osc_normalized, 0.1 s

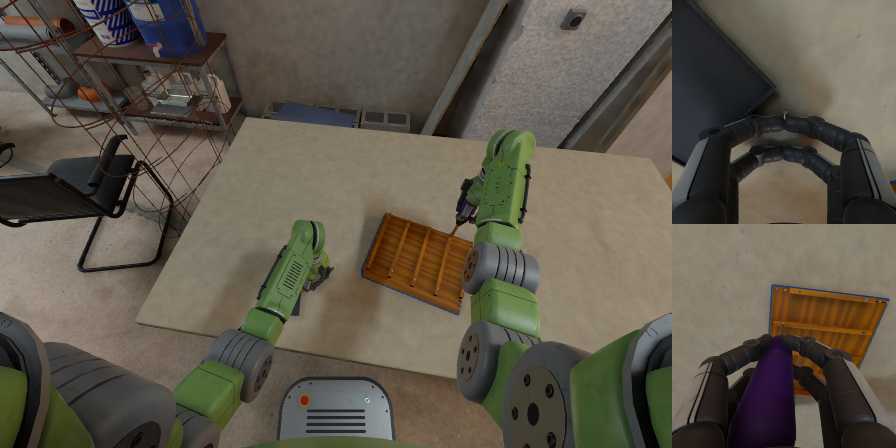R 588 -384 921, 0 2 -100, -96 27 1, 8, tips 19 -19 145, 18 6 145, -18 6 145, -18 -20 145. L 455 63 757, -3 -2 -100, 70 -72 0, 0, tips 19 7 130, 18 -7 130, -18 -6 131, -18 5 131. Base. Head 0 56. Camera 105 -2 1596, 56 0 -83, 0 -100 0

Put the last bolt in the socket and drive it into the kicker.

[0.000, -0.001, 0.023, 0.000, 0.000, 0.000, 1.00, 0.000, 0.000, 0.000, 0.000, 0.000, 0.000, 0.000, 0.000, 0.000, 0.000, 0.000, 0.000, -0.001, 0.000, 0.008, 0.000, 0.000, 0.000, 1.00, 0.000, 0.000, 0.000, 0.000, 0.000, 0.000, 0.000, 0.000, 0.000, 0.000, 0.000, 0.000, 0.000, 0.000, 0.000, 0.000, 0.000]
